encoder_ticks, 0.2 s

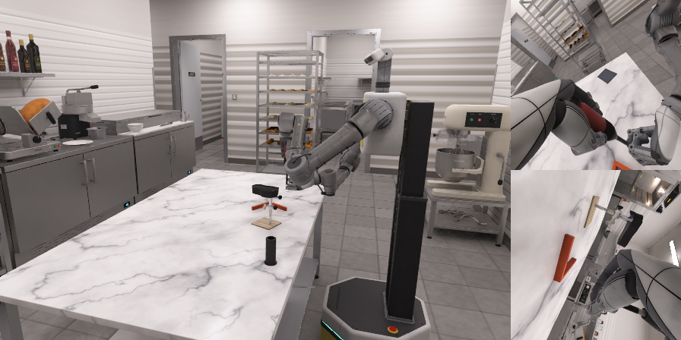R joints 15 28 -74 104 -64 -53 17, 500 -20 864, 93 -26 -25, 28 96 6, 0, tips 19 45 122, 20 56 123, 7 48 70, -11 45 62. L joints 44 30 -42 129 61 -85 6, 497 -15 1035, 2 -2 -100, -21 98 -3, 29, tips 15 -29 134, 25 -73 135, 7 -75 135, -11 -68 131. Torso joints 794. Base. Camera 136 1793 1424, 28 -93 -24, -96 -29 0
2214,2371,1208,3231,1319,1451,2236,0,19,45,122,20,56,123,7,48,70,-11,45,62,2553,2384,1575,3513,2740,1085,2117,29,15,-29,134,25,-73,135,7,-75,135,-11,-68,131,794,0,0,2048

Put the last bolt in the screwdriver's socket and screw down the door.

2214,2371,1208,3230,1318,1451,2236,0,21,49,121,20,52,121,7,48,69,-11,45,62,2552,2383,1573,3512,2737,1087,2115,14,20,-72,115,22,-46,125,7,-58,129,-11,-68,131,795,0,0,2048
